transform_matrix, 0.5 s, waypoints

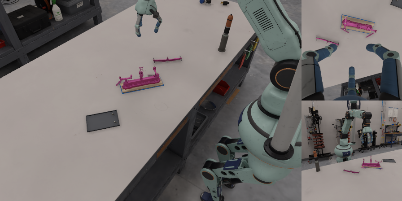R 593 30 297, 7 0 -100, 82 57 6, 82, tips 0 -50 147, 43 24 146, -42 25 146. Base. Camera -13 787 836, 42 -55 -73, -80 -60 -1
matrix: -0.566 0.821 0.072 0.593 0.823 0.567 -0.001 0.030 -0.041 0.059 -0.997 0.297; gripper: 0.082; thumb: 0.000 -0.050 0.147; index: 0.043 0.024 0.146; middle: -0.042 0.025 0.146
base: 0.000 0.000 0.000

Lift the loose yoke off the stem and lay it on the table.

matrix: -0.316 0.948 0.016 0.642 0.949 0.316 0.005 0.135 0.000 0.017 -1.000 0.154; gripper: 0.083; thumb: 0.000 -0.049 0.147; index: 0.043 0.025 0.146; middle: -0.043 0.025 0.146
